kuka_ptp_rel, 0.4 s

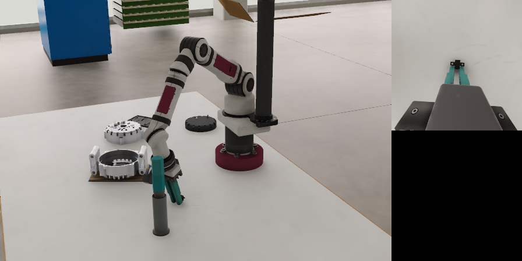R joints -33 51 93 -16 63 165, 305 203 774, -27 -15 -95, -50 87 0, 11. Camera 748 1583 1561, -32 -87 -36, -93 36 -2

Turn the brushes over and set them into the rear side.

PTP_REL {A1 -0.01, A2 -2.77, A3 0.50, A4 -0.90, A5 2.74, A6 -0.81}
GRIP(7.1)
